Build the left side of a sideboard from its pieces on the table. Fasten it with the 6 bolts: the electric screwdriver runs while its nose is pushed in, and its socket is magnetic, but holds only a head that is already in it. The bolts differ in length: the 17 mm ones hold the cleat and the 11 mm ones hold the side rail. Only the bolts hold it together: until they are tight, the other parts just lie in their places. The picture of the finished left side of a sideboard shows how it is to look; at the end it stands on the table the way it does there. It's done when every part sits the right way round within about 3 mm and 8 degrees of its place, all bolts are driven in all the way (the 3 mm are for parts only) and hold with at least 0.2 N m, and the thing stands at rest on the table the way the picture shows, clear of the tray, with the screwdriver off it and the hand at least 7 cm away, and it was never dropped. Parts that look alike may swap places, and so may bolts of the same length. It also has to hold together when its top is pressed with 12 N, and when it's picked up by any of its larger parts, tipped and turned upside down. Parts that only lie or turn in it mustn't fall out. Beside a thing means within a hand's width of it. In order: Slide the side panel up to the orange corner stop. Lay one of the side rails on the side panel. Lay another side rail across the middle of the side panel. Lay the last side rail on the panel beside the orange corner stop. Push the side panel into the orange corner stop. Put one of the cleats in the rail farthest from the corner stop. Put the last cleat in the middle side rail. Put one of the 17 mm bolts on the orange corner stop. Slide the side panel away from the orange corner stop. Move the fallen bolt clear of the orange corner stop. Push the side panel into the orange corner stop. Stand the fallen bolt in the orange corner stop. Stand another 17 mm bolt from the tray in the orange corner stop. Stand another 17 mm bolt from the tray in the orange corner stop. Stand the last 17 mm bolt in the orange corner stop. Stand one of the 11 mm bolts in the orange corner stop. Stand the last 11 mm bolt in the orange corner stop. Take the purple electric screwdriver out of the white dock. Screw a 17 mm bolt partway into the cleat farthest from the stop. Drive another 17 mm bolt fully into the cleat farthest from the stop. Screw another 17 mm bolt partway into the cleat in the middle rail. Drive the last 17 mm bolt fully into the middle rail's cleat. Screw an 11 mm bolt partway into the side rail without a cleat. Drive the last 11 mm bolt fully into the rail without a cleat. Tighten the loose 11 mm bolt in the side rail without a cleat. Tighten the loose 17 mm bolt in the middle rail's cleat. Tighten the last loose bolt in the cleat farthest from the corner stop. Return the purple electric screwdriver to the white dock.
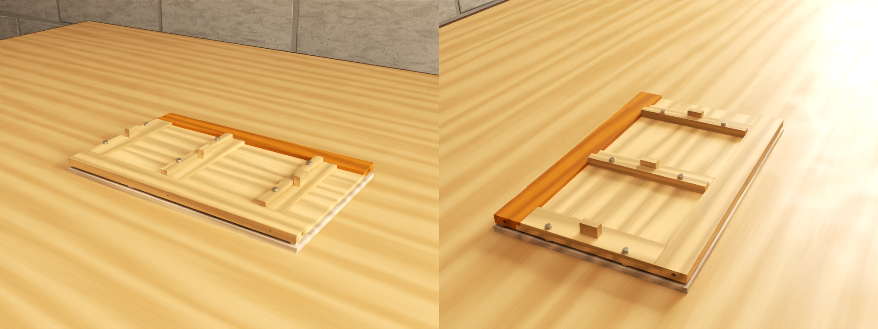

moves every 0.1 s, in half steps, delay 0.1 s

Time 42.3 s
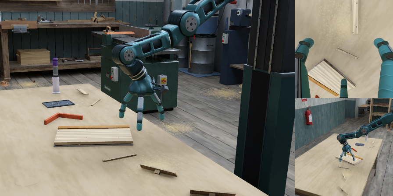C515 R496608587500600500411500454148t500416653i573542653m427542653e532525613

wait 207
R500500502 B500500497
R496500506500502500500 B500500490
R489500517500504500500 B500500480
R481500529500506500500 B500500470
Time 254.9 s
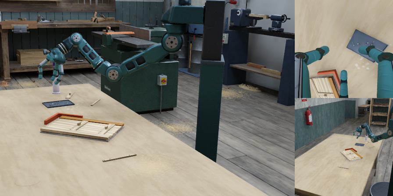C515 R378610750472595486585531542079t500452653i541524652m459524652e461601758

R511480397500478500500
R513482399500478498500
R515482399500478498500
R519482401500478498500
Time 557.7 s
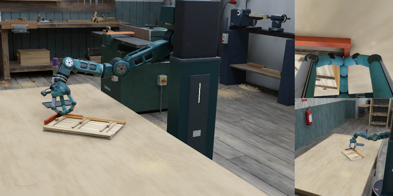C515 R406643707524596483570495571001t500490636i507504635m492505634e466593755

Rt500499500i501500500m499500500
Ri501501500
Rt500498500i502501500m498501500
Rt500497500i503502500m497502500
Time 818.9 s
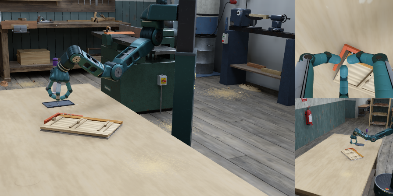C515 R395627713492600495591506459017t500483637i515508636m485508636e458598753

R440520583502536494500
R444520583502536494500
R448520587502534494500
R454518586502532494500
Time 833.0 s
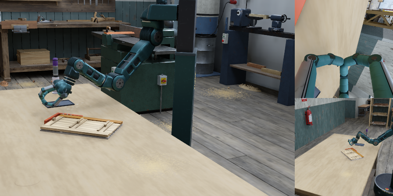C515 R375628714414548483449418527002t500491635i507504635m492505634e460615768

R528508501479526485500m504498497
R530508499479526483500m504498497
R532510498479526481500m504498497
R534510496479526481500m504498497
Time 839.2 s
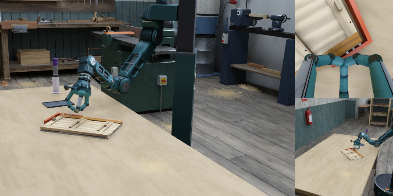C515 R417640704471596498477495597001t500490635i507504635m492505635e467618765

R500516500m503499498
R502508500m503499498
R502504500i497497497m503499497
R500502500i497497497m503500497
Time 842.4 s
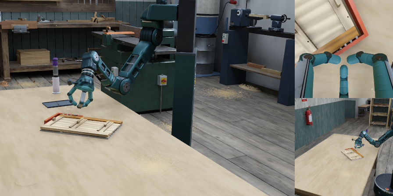C515 R421634708470596497477496597017t500483636i514508636m485509636e468619765

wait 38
Rt500499500i501501500
R496508496
R489518489m499501500
R485530483
R481536479
R485532483500500500500
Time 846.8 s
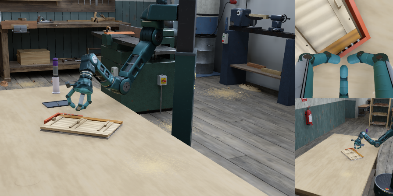C515 R419638706471596498477495597019t500482636i515509636m484509636e468619765

R494522490
R498512494
R500506494
R500504492
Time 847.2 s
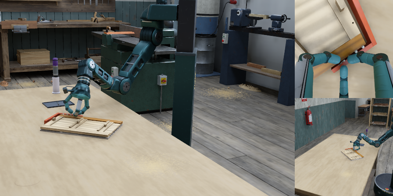C515 R417643704471596498477495597019t500482636i515509636m484509636e468619765

R498504490
R498502492
Rm499501502
R500496502
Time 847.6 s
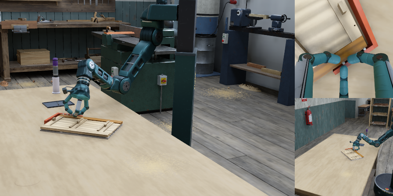C515 R417643702471596498477495597019t500482636i515509636m485509635e467618764

R502488506
R511476515m500500501
R519466525t500501500
R521466529
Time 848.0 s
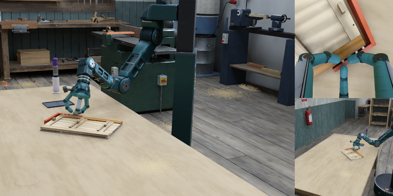C515 R417640703471596498477495597019t500482636i515509636m484509637e468618764

R519472523
R511484513
hold
hold
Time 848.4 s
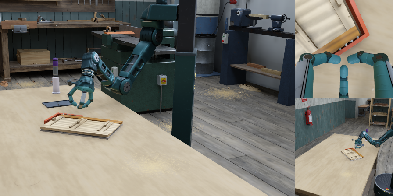C515 R421634708470595497477496597018t500483636i515509636m484509637e468619765

hold
hold
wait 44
R496500506500504498500
R489500515500508498500
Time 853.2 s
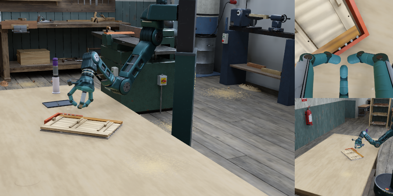C515 R421634708471596498477495597018t500483636i515509636m484509637e468619765

R477500527500516496500
R468502540500524494500
R459502552500532492500
R457500558498536492500
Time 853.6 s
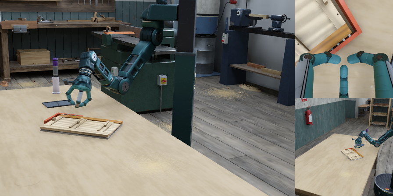C515 R417635713473596501488496599018t500483636i515509636m484509637e466619767

R457500560498536492500
R459500560498536492500
R461500562498538492500
R463500562498538492500
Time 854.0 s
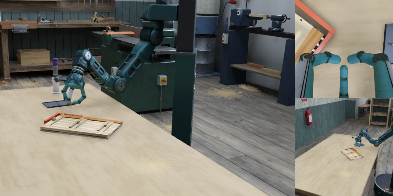C515 R408635726480598505514498599018t500483636i515509636m484509637e462619772

R465500562496536492500
R465500564496536492500
R467502564496536492500
R469502562496536492500
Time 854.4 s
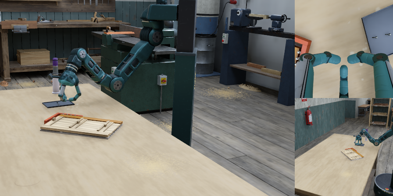C515 R401635739488599506539499592018t500483636i515509636m484509637e458620778

R473502561496538494500
R473502563496538494500
R475502563494536494500
R477500561494536494500
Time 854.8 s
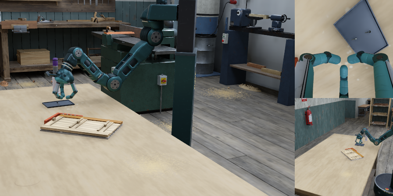C515 R395636752495600505563500578018t500483636i515509636m484509637e455620785

R479500555494534494500
R482500547496528496500
R488500533498520498500
R493500520498512500500
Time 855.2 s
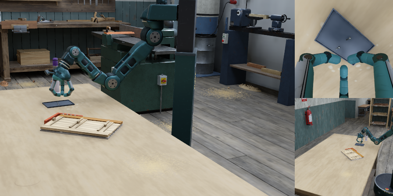C515 R391636763500600501579500561018t500483636i515509636m484509637e452620790

R496500510498506500500
hold
hold
hold
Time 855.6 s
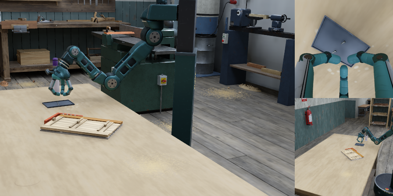C515 R390636766500600499583500556018t500483636i515509636m484509637e452620792

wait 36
R498502502
R490510504
R482522509
R473534513
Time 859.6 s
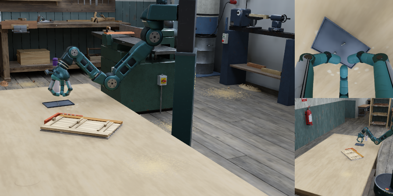C515 R388637767500600500583500556018t500483636i515509636m484509637e452620792

R469542516502498500500
R477540513
R486532507
R496524504
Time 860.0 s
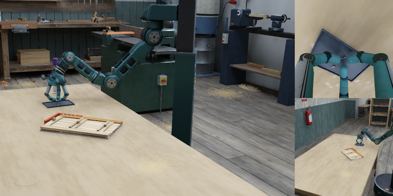C515 R383645769500600501582499557018t500483636i515509636m484509637e452621794

R500516502t500503500i497498500m504498499
R502510500t500504500i496497500m505497499
Rt500499500i499500499m501499499
Rt500502499i497498498m503498498
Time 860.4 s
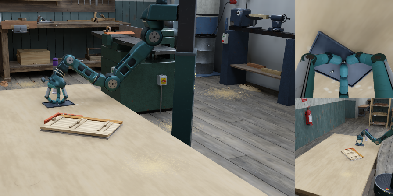C515 R383648770500600500582500557012t500486636i512507636m488507636e453622795

Rt500504498i495497497m505497497
hold
hold
Rt500502499i498499499m502499499
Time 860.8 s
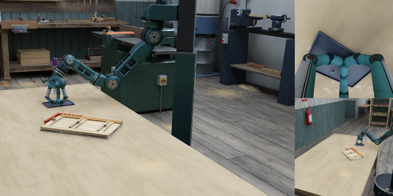C515 R383648770500600501582500557003t500489634i508505634m492505634e453622795

Ri498499500
Rm502499500
Rt500501500m502499499
Rt500502500i498499499m503498499
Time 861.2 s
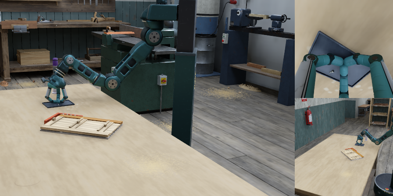C515 R383648770500600500582500557002t500490634i508505634m492505634e453622795

Ri497498499
hold
Rt500502499i497498498
hold
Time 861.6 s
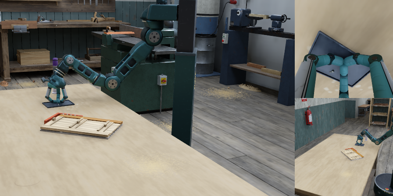C515 R383648770500600500582500557002t500490635i508505635m492504635e453622795

hold
hold
hold
hold
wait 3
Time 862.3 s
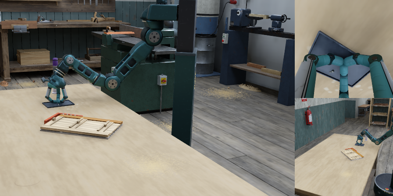C515 R383648770500600500582500557002t500490635i508504634m492504635e453622795

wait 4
Ri497498498
R500500500
R500496500
R500492500
R500482498
R502472494500498500500
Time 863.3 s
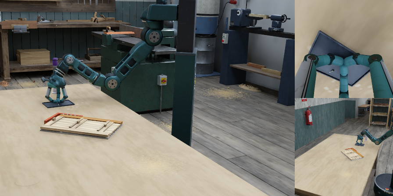C515 R383647770500600500582500557001t500490635i508504634m492504635e453622795

R507464482500490502500m503498499
R514462465502482502500
R522466449504476504500
R527476435506470504500
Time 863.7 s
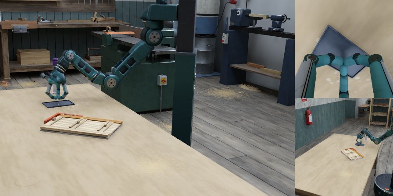C515 R384641766499600501578500562001t500490635i508504634m493504635e451620792

R532488426506464506500
R534496426506462506500
R538498428506462506500
R540500428504462506500
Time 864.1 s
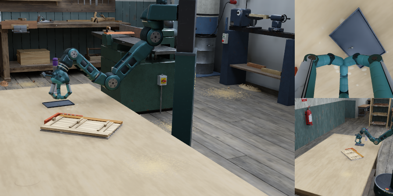C515 R391637752494600505561500579001t500490635i508504634m493504636e453619785

R543500430504462508500t500503498
R543500430504462508500
R545500432504462508500
R549498434504462508500
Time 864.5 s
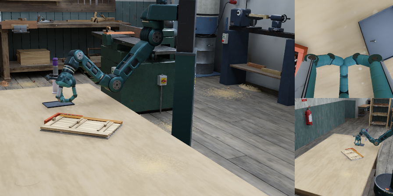C515 R399637737487599506537499593001t500490635i508504634m493504636e458619778

R551496435502462508500
R551492437502464508500
R555492437502464508500
R557492437502462508500
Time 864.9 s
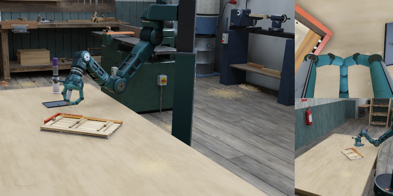C515 R409636723479598504511498599001t500490635i508504634m493504636e463620772

R555492441500464508500
R550492449500468508500
R540494462500476506500
R527496475500484504500
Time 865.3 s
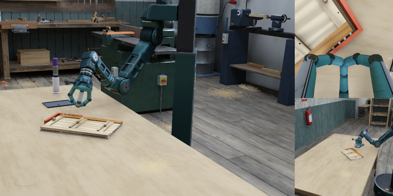C515 R421635711473596500485496599001t500490635i508504634m493504636e468620766

R515498485500490502500
hold
hold
hold
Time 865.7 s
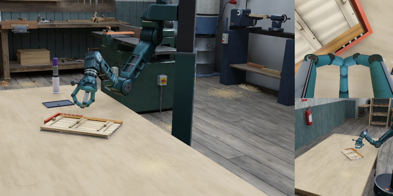C515 R424634707471596498477495597001t500490635i508504634m493504636e470620764

hold
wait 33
R496506494
R490516491m503498498
R483526485
